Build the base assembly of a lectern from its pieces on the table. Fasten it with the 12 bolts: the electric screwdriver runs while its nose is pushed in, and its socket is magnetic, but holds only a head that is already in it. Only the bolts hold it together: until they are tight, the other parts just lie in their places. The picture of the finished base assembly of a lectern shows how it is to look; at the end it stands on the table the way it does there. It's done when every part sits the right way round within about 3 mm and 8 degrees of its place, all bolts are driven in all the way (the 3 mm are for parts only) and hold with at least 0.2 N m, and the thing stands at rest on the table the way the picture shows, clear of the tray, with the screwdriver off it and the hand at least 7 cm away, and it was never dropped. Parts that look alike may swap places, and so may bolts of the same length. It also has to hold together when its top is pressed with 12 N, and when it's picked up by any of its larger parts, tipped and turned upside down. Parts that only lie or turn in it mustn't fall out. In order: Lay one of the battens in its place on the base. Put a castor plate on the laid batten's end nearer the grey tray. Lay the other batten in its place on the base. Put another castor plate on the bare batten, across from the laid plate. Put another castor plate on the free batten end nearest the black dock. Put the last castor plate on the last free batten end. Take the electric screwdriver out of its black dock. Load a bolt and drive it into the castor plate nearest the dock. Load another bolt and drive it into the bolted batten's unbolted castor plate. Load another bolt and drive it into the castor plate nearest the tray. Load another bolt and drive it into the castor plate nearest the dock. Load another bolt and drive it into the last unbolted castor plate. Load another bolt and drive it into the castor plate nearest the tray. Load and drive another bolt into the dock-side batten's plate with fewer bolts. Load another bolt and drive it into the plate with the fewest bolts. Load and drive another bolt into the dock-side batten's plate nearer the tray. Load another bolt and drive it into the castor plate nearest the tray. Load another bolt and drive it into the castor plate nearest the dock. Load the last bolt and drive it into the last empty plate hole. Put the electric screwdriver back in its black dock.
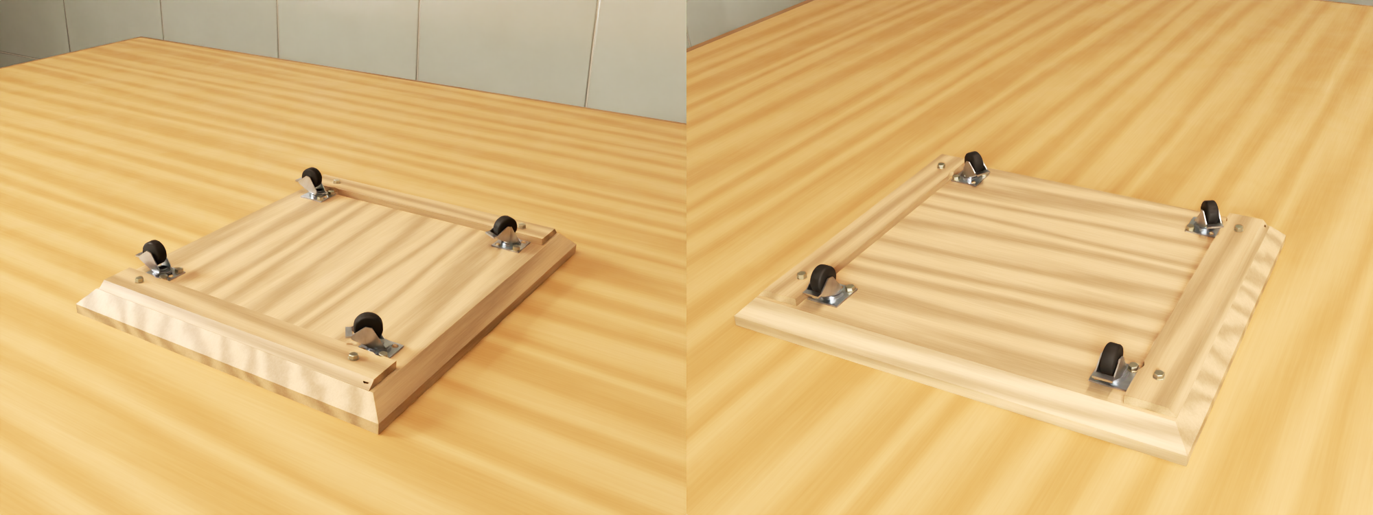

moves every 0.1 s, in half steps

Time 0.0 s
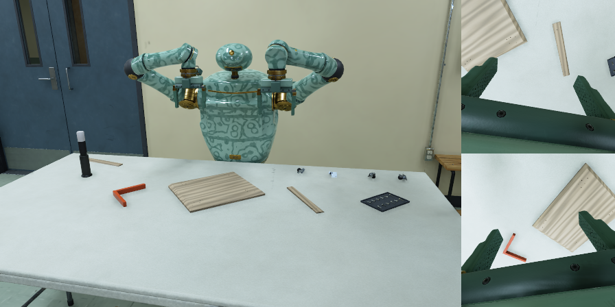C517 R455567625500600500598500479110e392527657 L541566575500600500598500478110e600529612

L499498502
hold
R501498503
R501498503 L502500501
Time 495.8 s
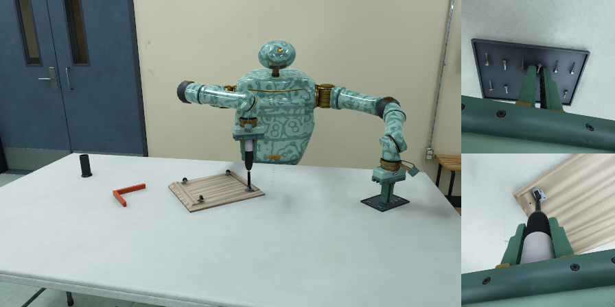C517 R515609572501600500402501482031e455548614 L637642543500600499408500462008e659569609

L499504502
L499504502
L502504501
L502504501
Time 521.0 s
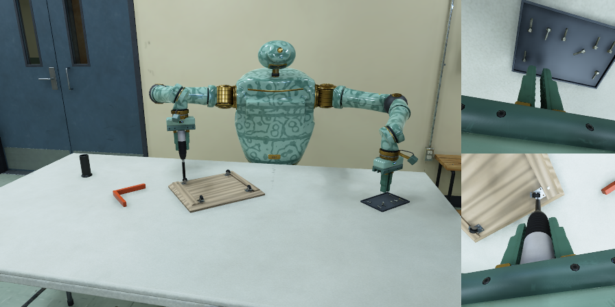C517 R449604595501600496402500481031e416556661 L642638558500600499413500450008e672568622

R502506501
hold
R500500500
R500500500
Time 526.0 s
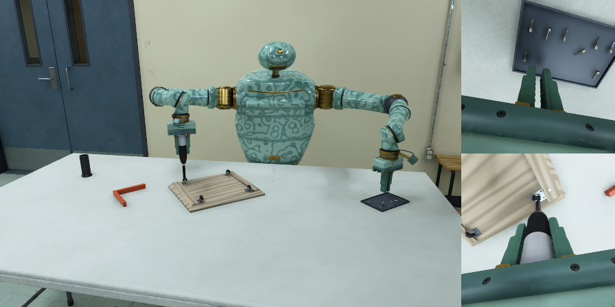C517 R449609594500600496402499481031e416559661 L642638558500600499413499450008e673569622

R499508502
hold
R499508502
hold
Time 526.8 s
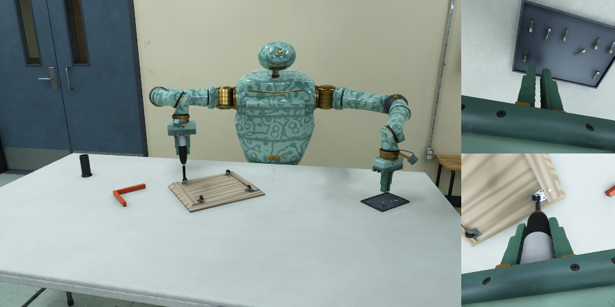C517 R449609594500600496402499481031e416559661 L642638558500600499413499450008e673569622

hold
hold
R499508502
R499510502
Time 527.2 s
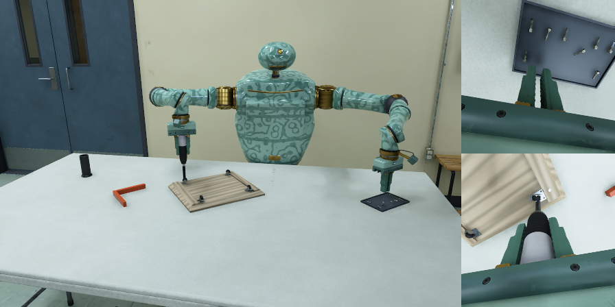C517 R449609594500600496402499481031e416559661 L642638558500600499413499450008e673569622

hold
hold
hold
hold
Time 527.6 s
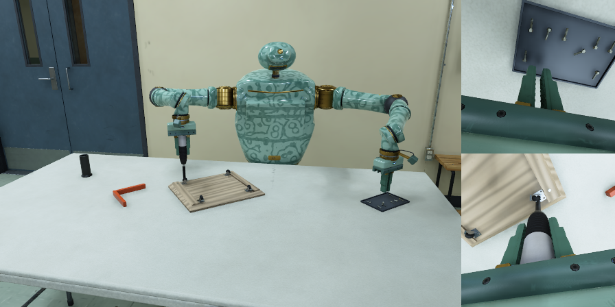C517 R449609594500600496402499481031e416559661 L642638558500600499413499450008e673569622

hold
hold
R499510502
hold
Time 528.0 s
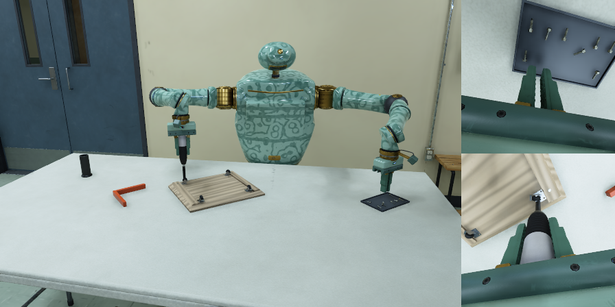C517 R449609594500600496402499481031e416560661 L642638558500600499413499450008e673569622

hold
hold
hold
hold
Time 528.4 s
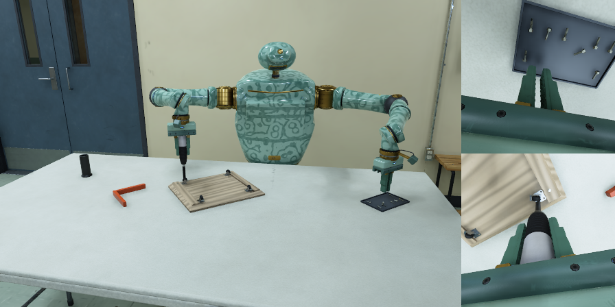C517 R449610594500600496402499481031e416560661 L642638558500600499413499450008e673569622

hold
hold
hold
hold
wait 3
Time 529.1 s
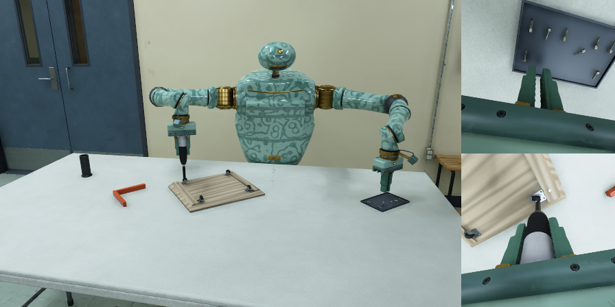C517 R449610594500600496402499481031e416560661 L642638558500600499413499450008e673569622

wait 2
L501496498
L505490493500502500500
R499510502 L508486484500504500500
L511488476500506500500
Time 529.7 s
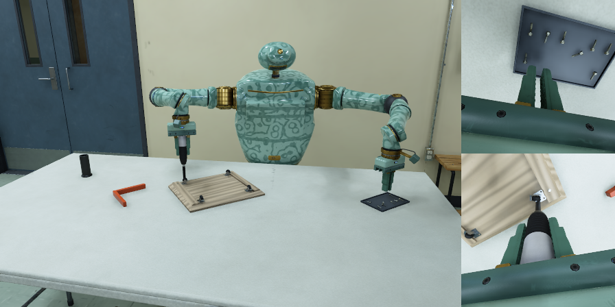C517 R449610594500600496402499481031e416560661 L643637557500600499413499451008e672568622

L515492471500506500500
L516496468500506500500
L513502471500506500500
L509510482
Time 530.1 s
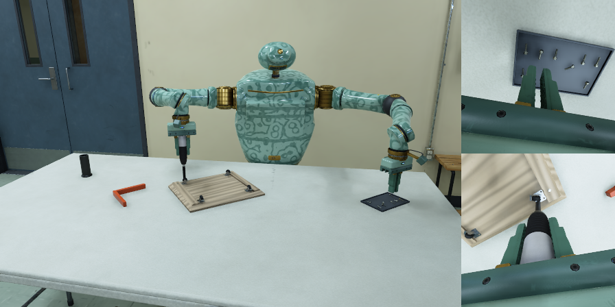C517 R449610594500600496402499481031e416560661 L647636550500600499411499455008e669568618

L505514491498502499500
L501510496
R499508502 L498506499
hold
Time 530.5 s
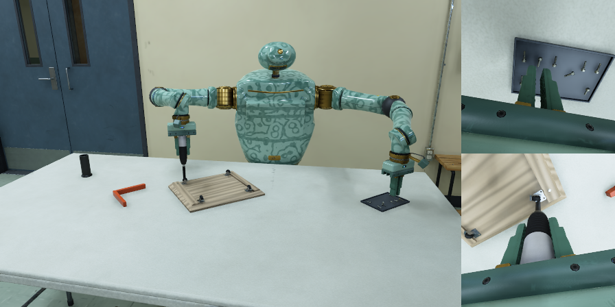C517 R449610594500600496402499481031e416560660 L647638549500600499410499456008e668569617

L500500500
R499510502
hold
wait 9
L500502500
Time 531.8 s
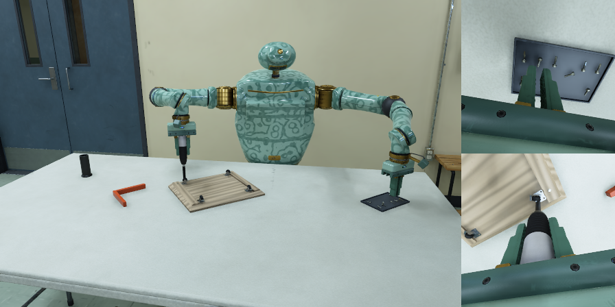C517 R449610594500600496402499481031e416560660 L647638549500600498410499456008e668569617

L501506498501500498500
L501510498
L500510500
L500510500
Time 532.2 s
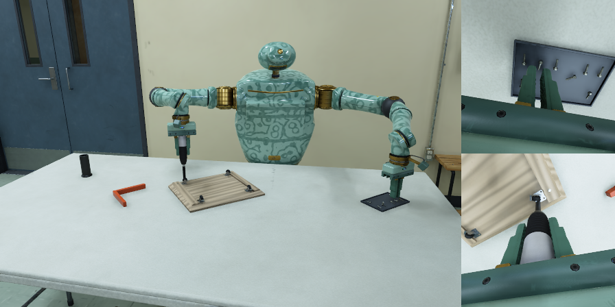C517 R449610594500600496402499481031e416560660 L648640549501600499410500456008e668570617

L500510500
L500510500
L500510500
L498508499
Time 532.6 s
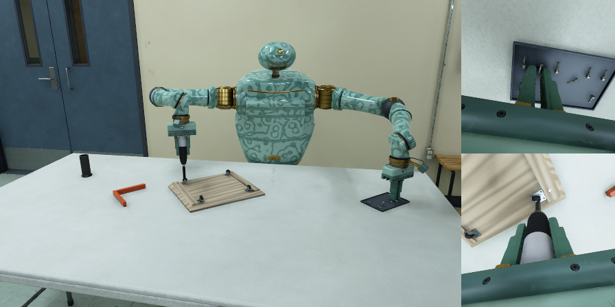C517 R449610594500600496402499481031e416560660 L648642549501600499410500456008e667571616

L498506499
hold
L500504500
hold
L500500500
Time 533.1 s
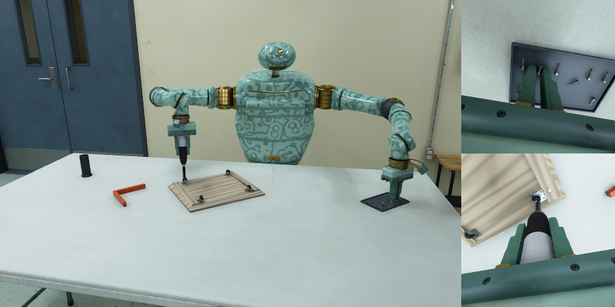C517 R449610594500600496402499481031e416560660 L648643549501600499410500456008e667571616

R499508502
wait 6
R499510502 L499498502
L499498502500500500491
L500498500
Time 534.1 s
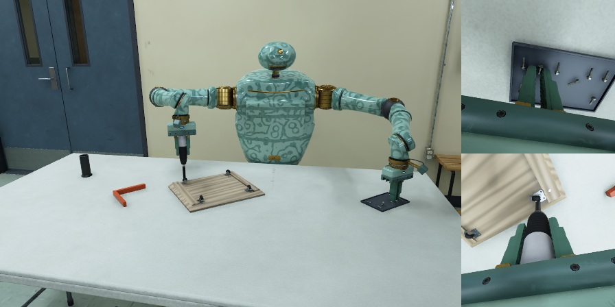C517 R449610594500600496402499481031e416560661 L648643549501600499410500456008e667571616

hold
hold
hold
hold
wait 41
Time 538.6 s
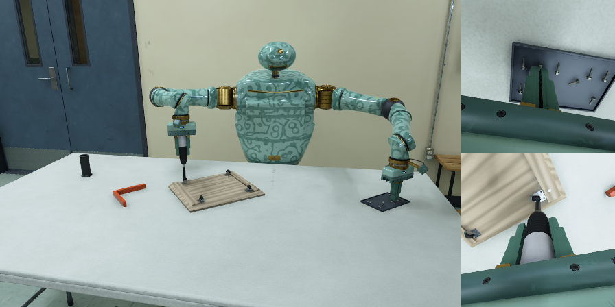C517 R449610594500600496402499481031e416560661 L648643549500600499410500456001e667571616

hold
hold
hold
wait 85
R499506502
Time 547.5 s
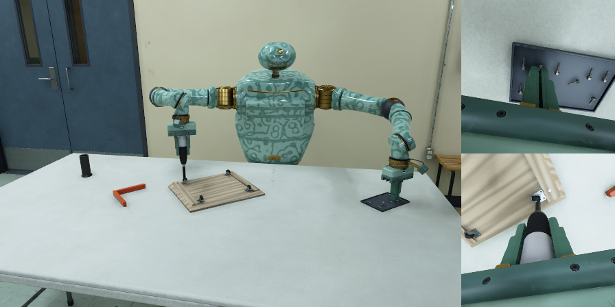C517 R449610594500600496402499481031e416560661 L648643549500600499410500456001e667571616

R499502502
R499502502
R499502502
hold
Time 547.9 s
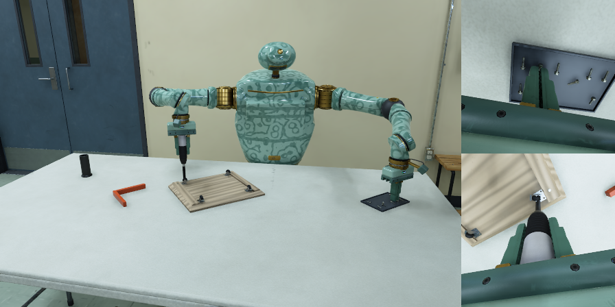C517 R449609594500600496402499481031e416559661 L648643549501600499410500456001e667571616

hold
R499504502
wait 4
R499506502
R499508502
R499508502
R499508502
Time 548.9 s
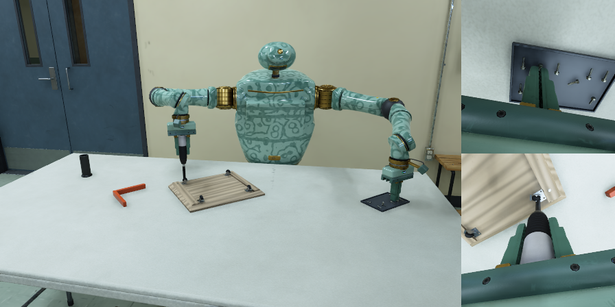C517 R449609594500600496402499480031e416559660 L648643549501600499410500456001e667571616

hold
R499508502
hold
R499508502
R499510502
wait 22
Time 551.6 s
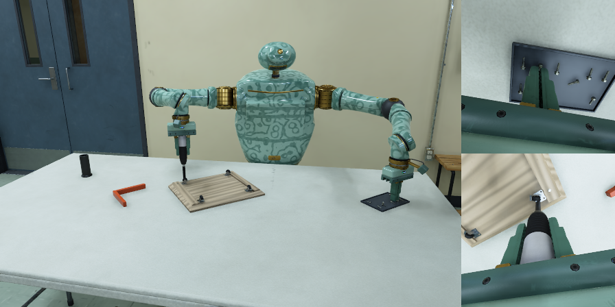C517 R449610594500600496402499481031e416560660 L648643549500600499410500456001e667571616

hold
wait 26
R499506502
R499478504 L500496500
R499440504 L499490502
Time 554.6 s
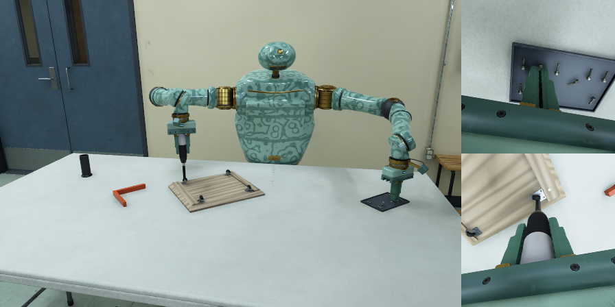C517 R449606595500600497402500481031e416559661 L648643549501600499410500456001e667571616

R504430501 L495480502499504502500
R514442497 L490472503499506502500
R530460488500500496500 L478464502498514506500
R544468478500500494500 L464458504497524509500
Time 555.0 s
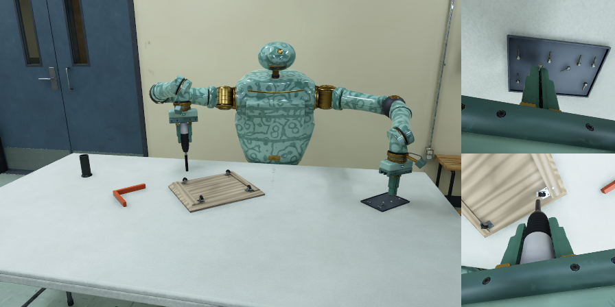C517 R453595593502600497402502482031e417555658 L644636549498600497407497464001e668569617

R566474471500498489500 L447454510495534513500
R585478465500498487500 L434458516493544519500
R596484459500498483500 L418464519490552522500
R603488453501500481500 L408472519487558523500
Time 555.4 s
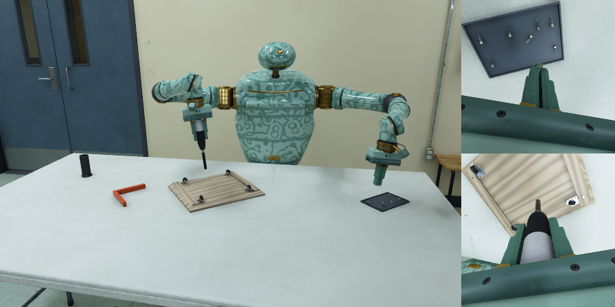C517 R472592585512599498403512480031e423553645 L629628552483598494401483497001e670567619

R603492451500498477500 L399482520485560522500
R605492453501498475500e541504436 L394490521483558523500
R607490454503498474500 L392494522478558524500
R609488453504498472500 L394494522475558523500e490514492
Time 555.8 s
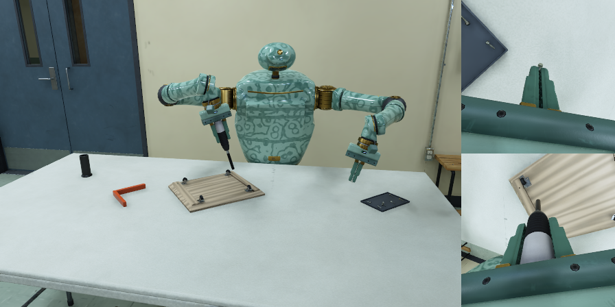C517 R494590575530595502407530480031e432554631 L606626556465593491414472542001e669569618

R608488450505500470500 L394492521473556522500
R607488454505500468500 L396494521471554521500
R604490455508500467500 L398496522468554522500
R601492458509502469500 L400492523465552521500
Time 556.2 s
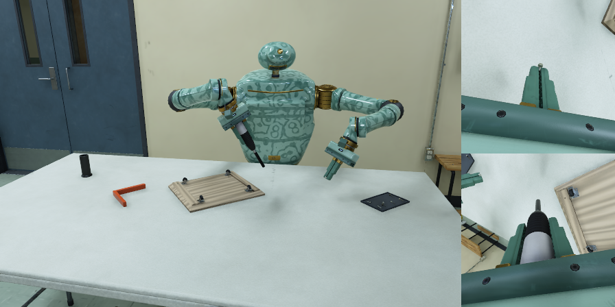C517 R514588567548587507415549481031e445558618 L587625559451586489438474574001e666573615

R590496465508502473500 L400488523463550520500
R574500474506502477500 L403486520463546518500
R554504482504502482500 L415488517468540516500
R536506490502500490500 L429490514474532514500
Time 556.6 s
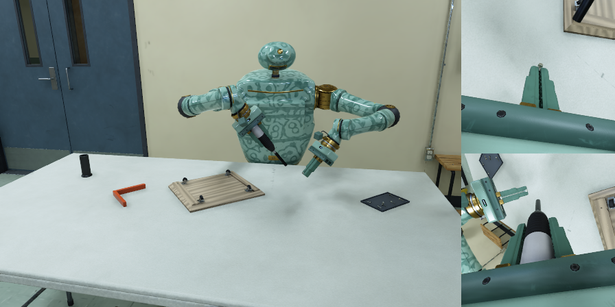C517 R531589561562578512424563486031e455563611 L567622563437576487470491595001e660577611

R520506497500500496500 L449492511479522511500
R508502501 L469494508486514508500
R501500503 L483496505492508504500
L493498502497502501500
